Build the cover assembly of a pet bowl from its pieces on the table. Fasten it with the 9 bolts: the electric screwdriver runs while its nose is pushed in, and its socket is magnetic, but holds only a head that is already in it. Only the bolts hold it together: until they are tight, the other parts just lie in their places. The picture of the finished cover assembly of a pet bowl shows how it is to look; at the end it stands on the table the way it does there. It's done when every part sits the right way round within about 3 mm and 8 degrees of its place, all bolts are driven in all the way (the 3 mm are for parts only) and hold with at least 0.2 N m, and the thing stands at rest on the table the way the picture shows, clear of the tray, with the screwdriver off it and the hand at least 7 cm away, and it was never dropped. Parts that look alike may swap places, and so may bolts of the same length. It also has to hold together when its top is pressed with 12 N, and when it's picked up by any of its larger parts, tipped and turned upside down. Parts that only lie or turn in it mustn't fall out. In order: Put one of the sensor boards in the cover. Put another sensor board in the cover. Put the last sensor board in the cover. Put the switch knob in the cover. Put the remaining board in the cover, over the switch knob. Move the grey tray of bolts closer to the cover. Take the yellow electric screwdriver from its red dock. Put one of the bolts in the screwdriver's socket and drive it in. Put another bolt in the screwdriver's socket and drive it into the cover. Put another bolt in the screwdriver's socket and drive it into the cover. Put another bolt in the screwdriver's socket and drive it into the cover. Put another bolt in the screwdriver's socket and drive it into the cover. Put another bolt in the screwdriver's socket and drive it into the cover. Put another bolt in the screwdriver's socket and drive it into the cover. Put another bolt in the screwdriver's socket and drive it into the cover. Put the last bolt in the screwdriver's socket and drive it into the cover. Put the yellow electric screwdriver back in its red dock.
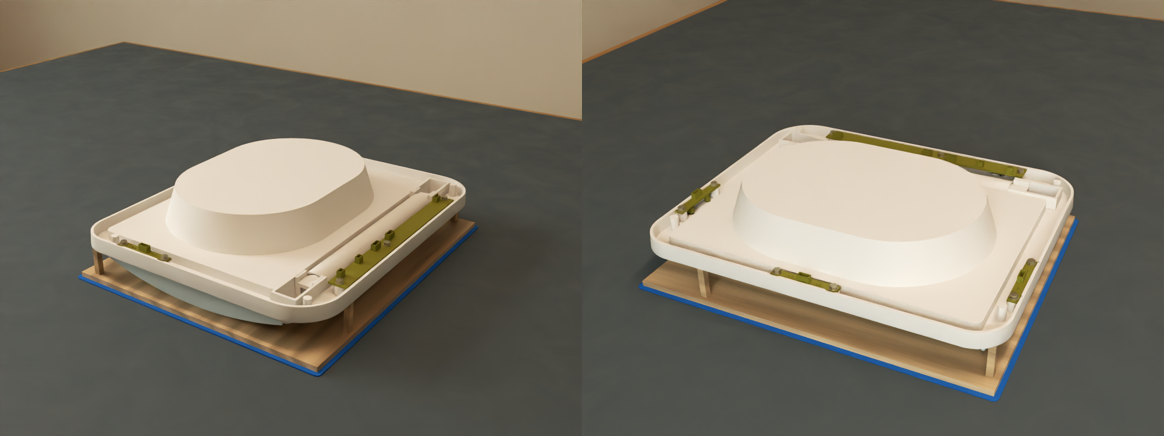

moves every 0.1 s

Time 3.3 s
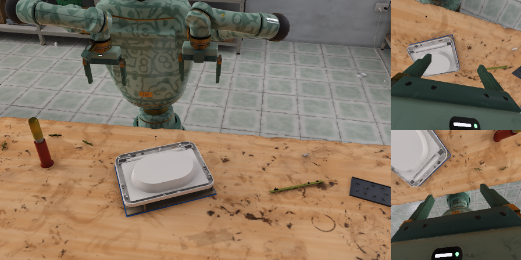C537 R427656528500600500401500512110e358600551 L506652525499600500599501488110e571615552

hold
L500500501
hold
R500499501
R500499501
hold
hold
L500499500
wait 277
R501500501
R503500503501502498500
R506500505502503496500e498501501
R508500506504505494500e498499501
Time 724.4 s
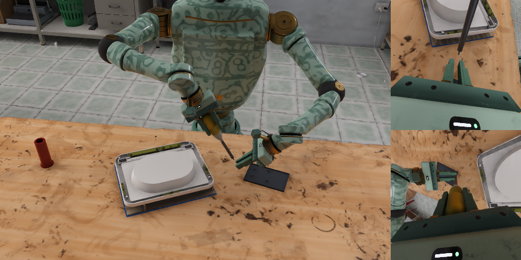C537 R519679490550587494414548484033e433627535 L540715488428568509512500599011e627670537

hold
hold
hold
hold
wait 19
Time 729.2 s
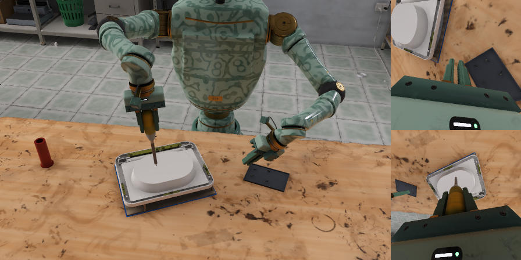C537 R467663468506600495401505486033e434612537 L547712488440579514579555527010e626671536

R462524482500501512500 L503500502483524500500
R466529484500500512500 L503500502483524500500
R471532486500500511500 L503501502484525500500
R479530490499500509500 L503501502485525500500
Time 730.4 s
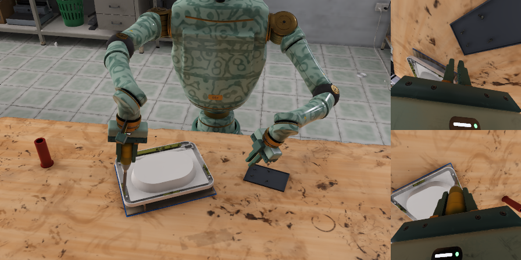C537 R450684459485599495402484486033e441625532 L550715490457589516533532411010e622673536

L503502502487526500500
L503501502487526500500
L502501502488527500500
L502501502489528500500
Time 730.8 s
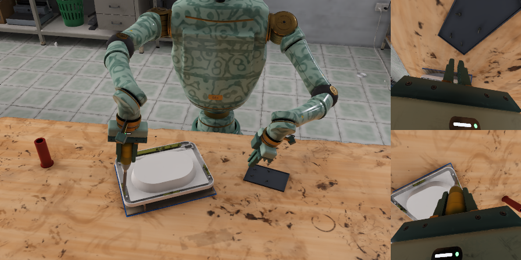C537 R450684460485599495402484486033e441625532 L551716491464592515494514401010e621674536

L503501502489527500500
L503501501489527500500e496505501
L503502501489528499500
L503502502490528499500
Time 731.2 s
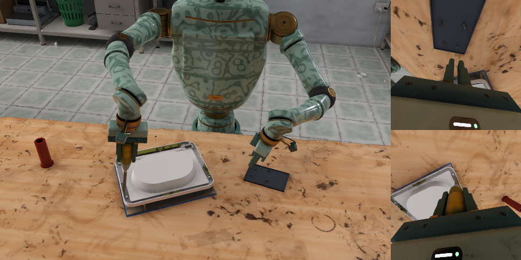C537 R450684460485599495402484486033e441625532 L552716491470595514453498412010e619675536

L503502502490528500500
L503503502490528500500
L502503501491528499500
L502502501492528499500
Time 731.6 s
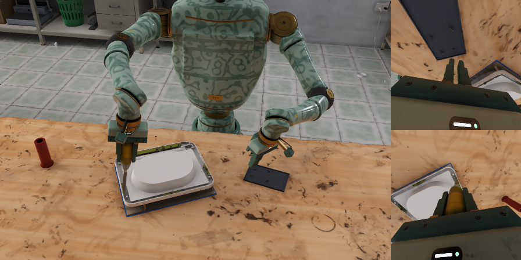C537 R450684460485599495402484486033e441625532 L554718492476596512424489437010e618676536

L502502502492528499500
L502502502492528499500e495506502
L503502502492528499500
L503502501493529498500
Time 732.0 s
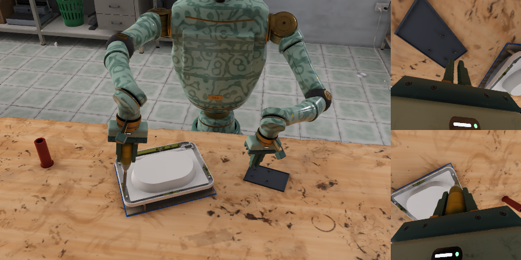C537 R450684460485599495402484486033e441625532 L555719492482598509404484476010e616678536

L503502501493529498500
L502502501494529498500
L502502502494529498500
L502502501494529498500
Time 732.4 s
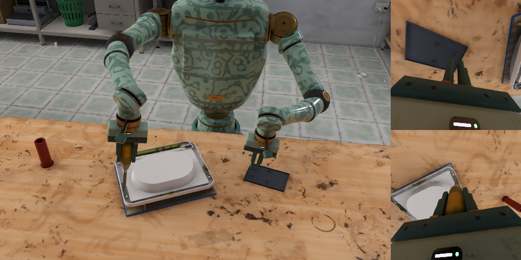C537 R450684460485599495402484486033e441625532 L556720492489599506405488527010e615679537

L502502501495529498500e495506503
L502502501496529498500
L502502501496529497500
L502503501496529497500
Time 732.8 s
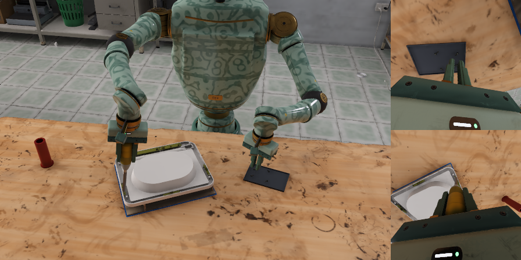C537 R450684460485599495402484486033e441625532 L557721492495600503426495567010e613681537

L502503501496528497500
L501505501497524497500
L501508501498520498500
L501509500499513498500
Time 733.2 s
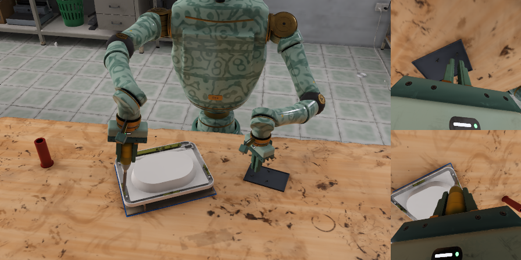C537 R450684460485599495402484486033e441625532 L557724492499600500451499587010e612683538

L501507501499506499500e496507505
L500505501
hold
hold
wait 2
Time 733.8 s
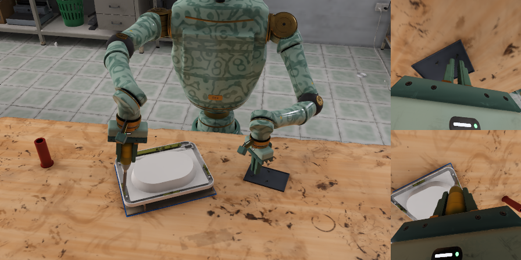C537 R450684460485599495402484486033e441625532 L557726492500600499455501590010e610685540

hold
hold
hold
hold
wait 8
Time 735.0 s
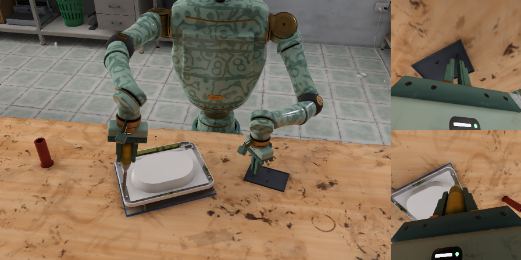C537 R450684460485599495402484486033e441625532 L557726492500600499455501589010e610685540

hold
hold
hold
hold
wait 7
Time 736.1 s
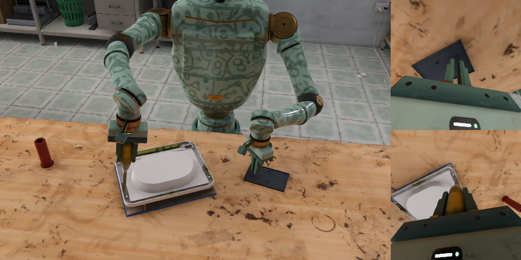C537 R450684460485599495402484486033e441625532 L557726492500600499455501589010e610685540

hold
hold
hold
hold
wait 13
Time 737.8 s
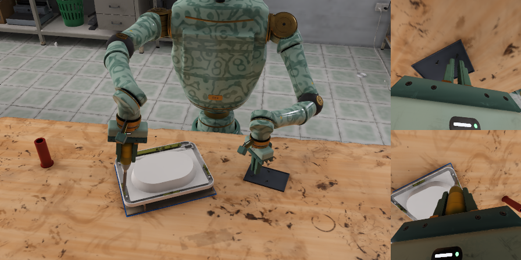C537 R450684460485599495402484486033e441625532 L557726492500600499455501589010e610685540

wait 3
R500499501
hold
R500500501
R500501501
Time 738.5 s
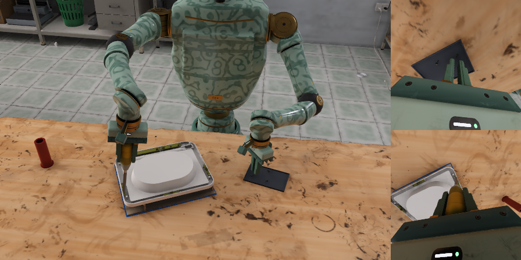C537 R450685460485599495402484486033e440625532 L557726492500600499455501589010e610685540

R500501501
R500500501
R500500501
R500500501
